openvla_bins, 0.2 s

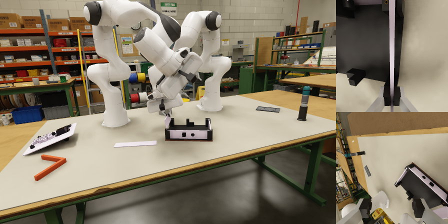R 99 -104 761, 71 58 41, -64 77 0, 60. L 0 16 1053, 27 94 20, -95 23 19, 3. Camera 1172, -5 -96 -29

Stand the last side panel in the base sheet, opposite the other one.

128 128 128 128 128 128 192 128 129 129 133 128 128 0
